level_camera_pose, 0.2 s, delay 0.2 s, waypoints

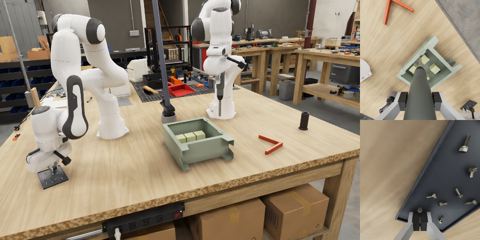R -597 565 913, -9 99 4, -41 0 -91, 2. L 165 233 1037, 0 100 0, -47 0 -88, 37. Camera 582, -2 37 93, 100 5 0
R351641478491599504459500409002 L541558509500600500453500412037

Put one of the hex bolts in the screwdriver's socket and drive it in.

R351639478491599504459500409000 L541558509500600500453500412027
